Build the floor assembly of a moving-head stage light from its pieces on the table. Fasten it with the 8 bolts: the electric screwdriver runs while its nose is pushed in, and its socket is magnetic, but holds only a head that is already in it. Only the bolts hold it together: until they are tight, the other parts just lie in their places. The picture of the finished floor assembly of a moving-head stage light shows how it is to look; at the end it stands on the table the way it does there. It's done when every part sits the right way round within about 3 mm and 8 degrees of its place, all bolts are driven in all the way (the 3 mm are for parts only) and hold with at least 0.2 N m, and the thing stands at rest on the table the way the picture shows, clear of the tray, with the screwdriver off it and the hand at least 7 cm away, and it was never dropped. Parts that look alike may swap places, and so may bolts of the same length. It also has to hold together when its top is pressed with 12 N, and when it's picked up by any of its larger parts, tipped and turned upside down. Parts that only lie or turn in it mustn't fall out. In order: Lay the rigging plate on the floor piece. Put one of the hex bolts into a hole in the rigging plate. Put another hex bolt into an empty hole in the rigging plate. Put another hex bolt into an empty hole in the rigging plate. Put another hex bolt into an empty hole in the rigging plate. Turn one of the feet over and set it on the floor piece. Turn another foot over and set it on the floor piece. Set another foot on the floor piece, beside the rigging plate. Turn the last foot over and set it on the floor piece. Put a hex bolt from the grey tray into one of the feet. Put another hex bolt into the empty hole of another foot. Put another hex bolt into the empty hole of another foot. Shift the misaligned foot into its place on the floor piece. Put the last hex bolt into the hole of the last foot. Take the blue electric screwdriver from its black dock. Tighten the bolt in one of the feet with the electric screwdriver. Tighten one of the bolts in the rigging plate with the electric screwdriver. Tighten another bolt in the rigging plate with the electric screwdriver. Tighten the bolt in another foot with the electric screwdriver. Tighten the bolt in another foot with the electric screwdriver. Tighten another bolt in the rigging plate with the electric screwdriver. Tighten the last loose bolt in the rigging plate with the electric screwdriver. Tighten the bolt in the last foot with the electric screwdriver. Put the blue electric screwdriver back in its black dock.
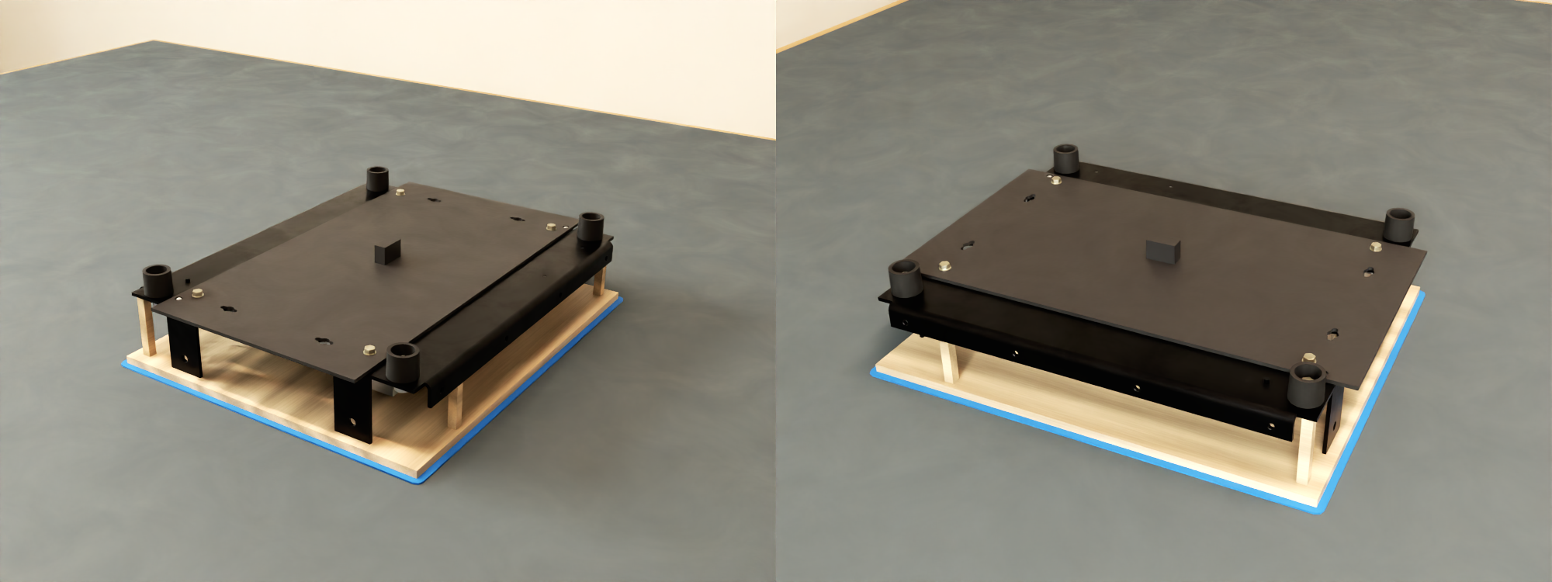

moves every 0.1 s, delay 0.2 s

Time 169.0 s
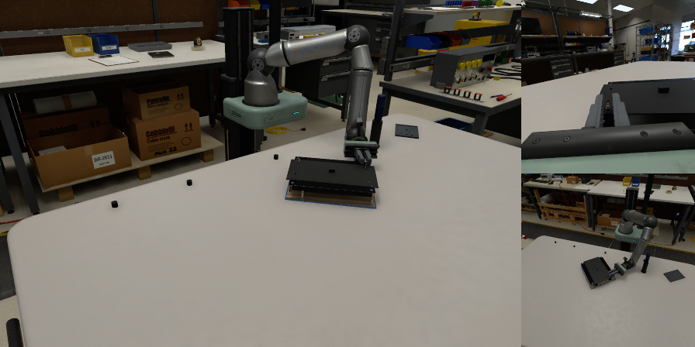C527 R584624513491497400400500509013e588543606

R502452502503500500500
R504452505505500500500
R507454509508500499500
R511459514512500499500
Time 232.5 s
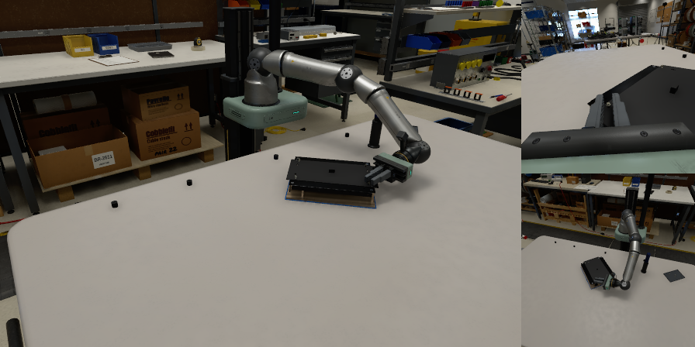C527 R578626483419515443443500582013e580575581

R471478508507509490500e498451503
R460485511509512485500
R455495511510514482500
R453500512509515481500
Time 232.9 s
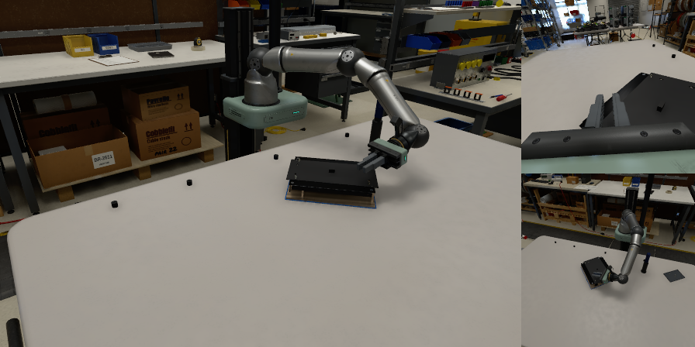C527 R570617485416527452451501587013e581561582

R453502512508515481505
R454504512507515480500
R454505511506515480500
R454506510505515480500
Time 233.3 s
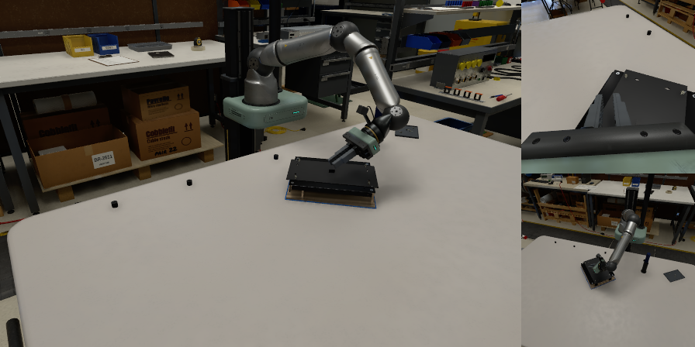C527 R547617491422559479474501597018e567534576

R455506510504514479500
R456505511502514479500
R456504511501515479500
R457505510500515479504
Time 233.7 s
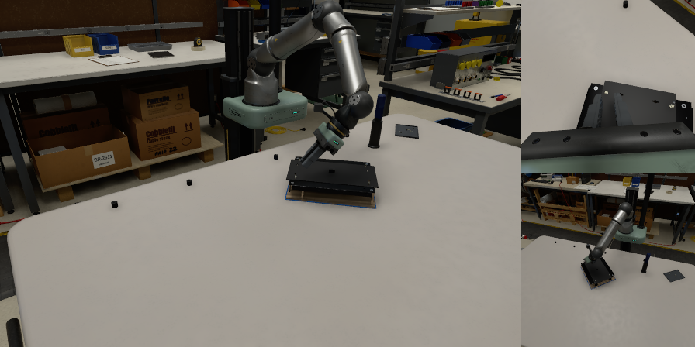C527 R529620495439579496493500600018e554523571

R457504508499515479500
R457503508498514479500e450480495
R457504508497514479500
R458504508495515480500
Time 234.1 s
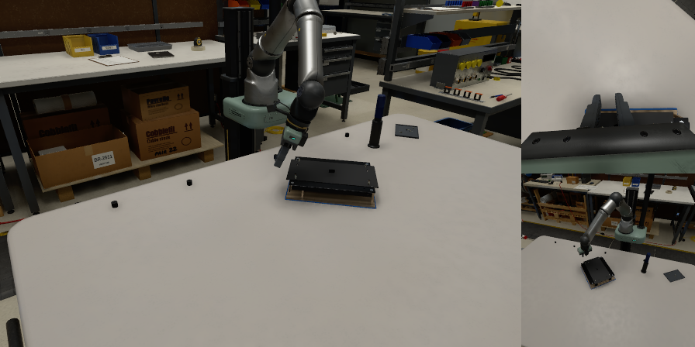C527 R510622500467594505517500599022e533511567

R457504507494515480500
R458504506493514480500
R458504505492514481505
R456503505491515481500
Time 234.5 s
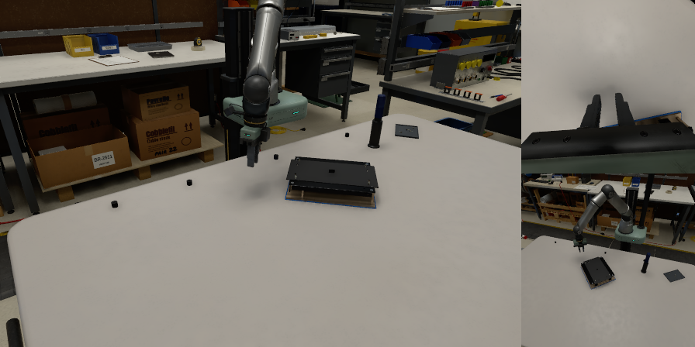C527 R491623503498600501538500592022e509504567

R455502505490515482504
R454503504488514482500
R454504502487514483500
R453503502487515484500
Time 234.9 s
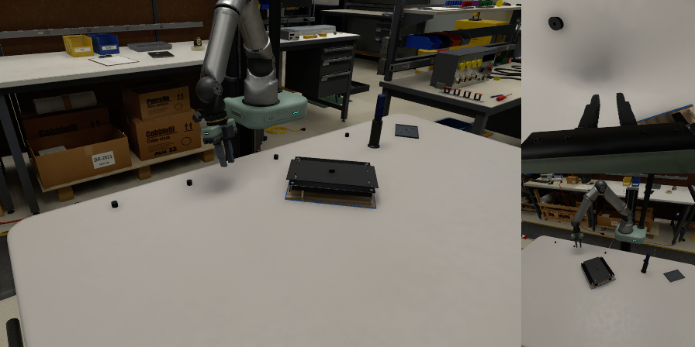C527 R470625506527594480560499580026e475502574

R454504503486515484500
R456505503485514486500e443520526
R459507503486512488504
R473511502490508492500
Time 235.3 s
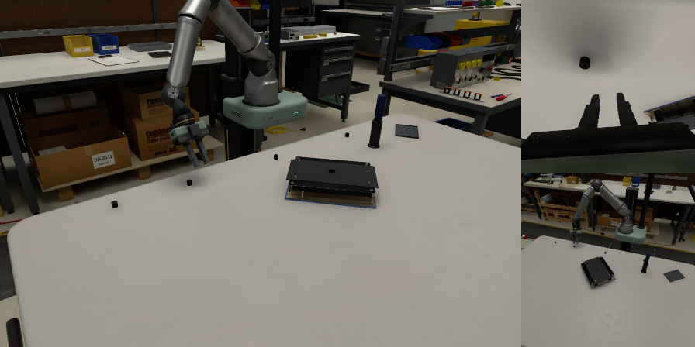C527 R451627507539581457575499566026e454507582

R485514502495505496497
R496510501498502498500
hold
hold
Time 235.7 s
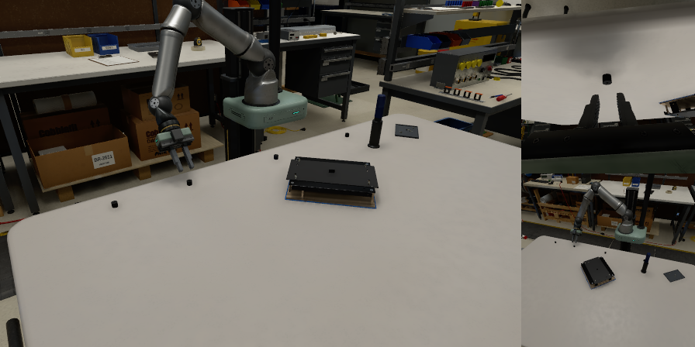C527 R441632508541571443582499558027e437516590

hold
hold
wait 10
R502507497
R505515493
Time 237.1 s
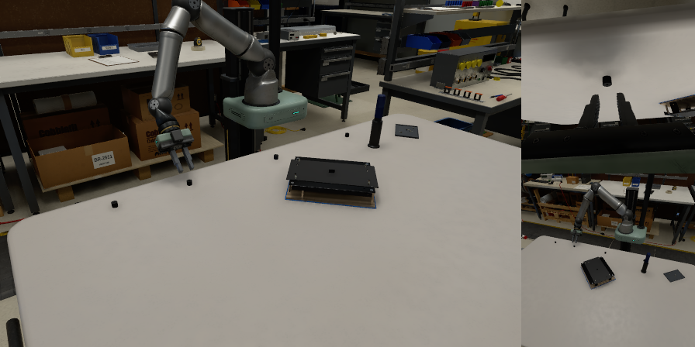C527 R441632508542571443582499558027e437516590

R505518493
R503517496
R502513498
R501508499
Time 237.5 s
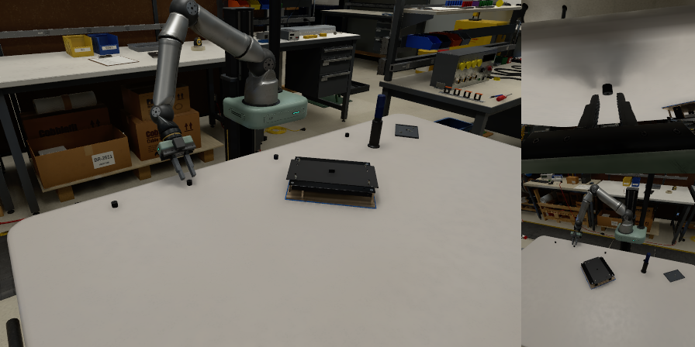C527 R443638506542571443582499558027e435521587

hold
hold
R499500500500500500473
hold
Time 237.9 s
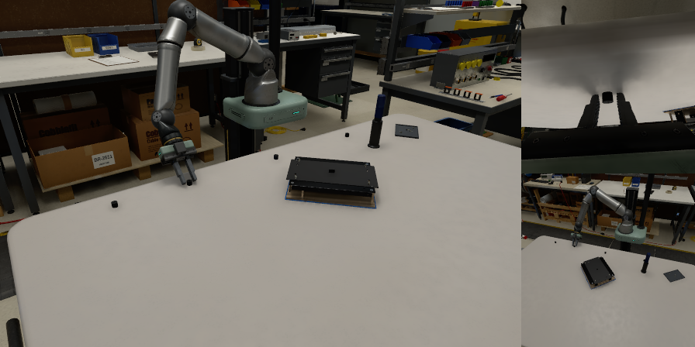C527 R443641505542571443582499558027e433524586

hold
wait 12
R500500500505500503500
R500499500511500508500
R501499500518500513500e546477471
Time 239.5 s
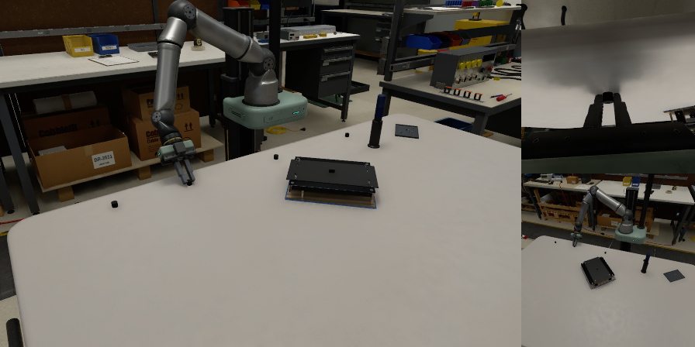C527 R443641505542571443582499558016e433524587

R501498500524500517500e561478464
R501498499527500520500e571486459
R500498499528500521500e572498458
R499499500529500522500
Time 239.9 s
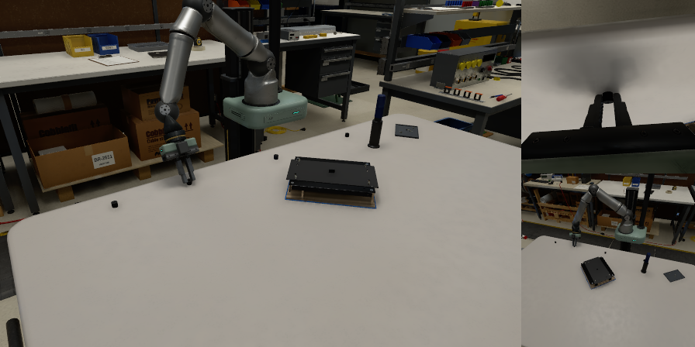C527 R443640505525592469582498558016e459514570

R499500501530500522500
R500501500530500522500
R499502501530500522500
R499504501529500522500
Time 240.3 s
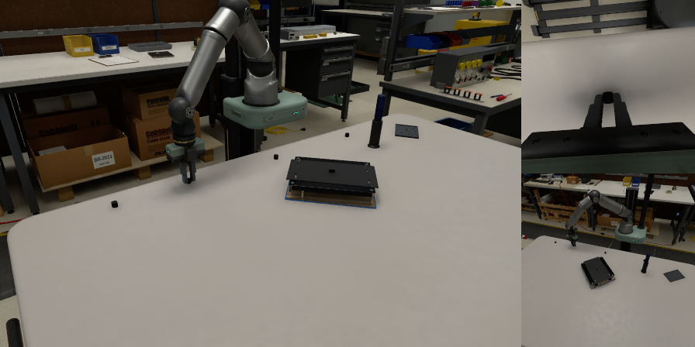C527 R443640505498600506582498557016e482519556

R499505501527500521500
R500504501523500517500
R500503501517500511500
R500503501509500506500
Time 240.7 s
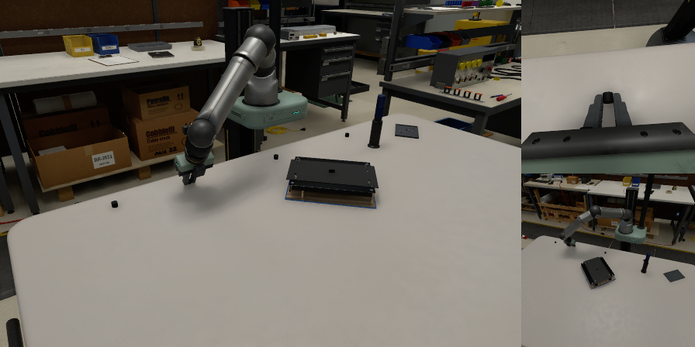C527 R443641505468583546582500557016e500542543

R500502501
R500501501501500500500
hold
R500501501500500500514
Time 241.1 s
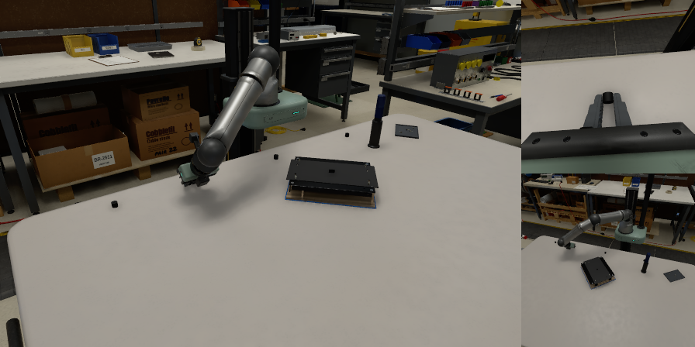C527 R443641505459570558582500557016e502553540

R500501501500500500509
hold
hold
R500501500
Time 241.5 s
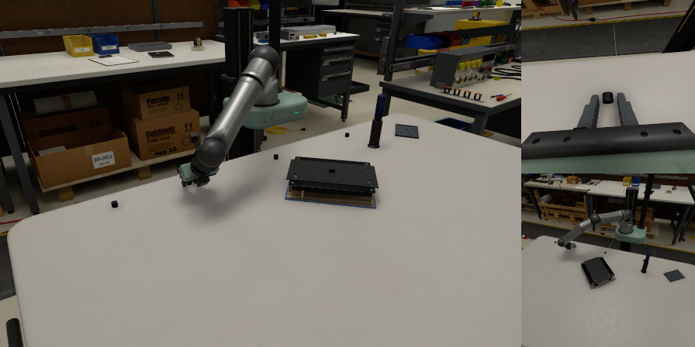C527 R443641506459570558582500557025e502553540

hold
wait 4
R499501500497500498500
R499500500491500493500
R500499500485500488500
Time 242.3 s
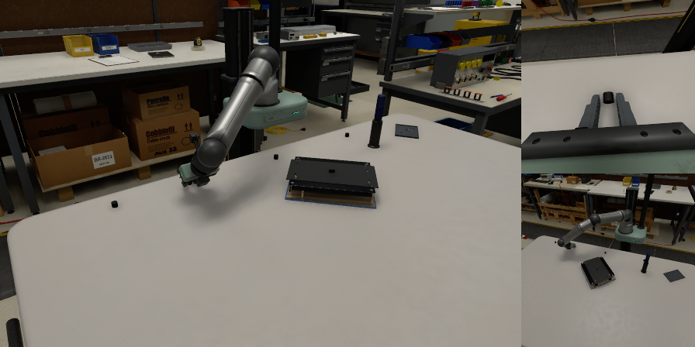C527 R443641506459570559582500557025e502553540

R500498500478500484500
R501497500473500481500
R500497500472500479500
R500499500472500479500
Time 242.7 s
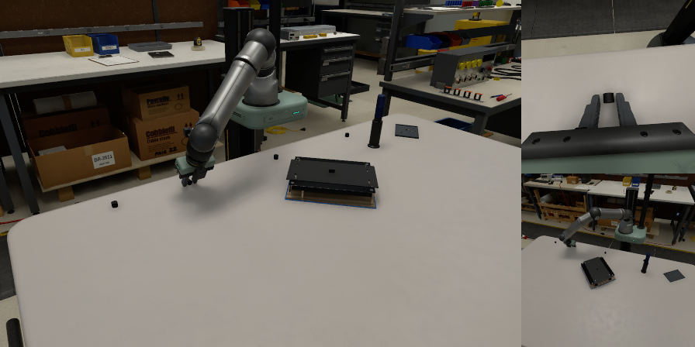C527 R443641506472587541582499557025e498538545

R500499500472500479500
R500499500471500479500
R499499500471500479500e429487543
R499499501472500479500e430500542
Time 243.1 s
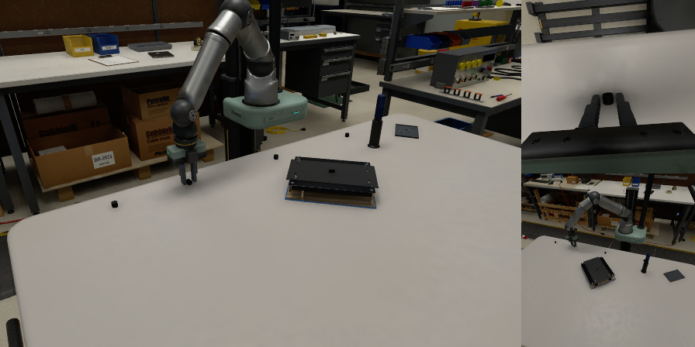C527 R443641506506600494582499558025e469515564

R500501500474500481500
R498501500476500483500e429524547
R498500500481500486500
R500499499486500490500
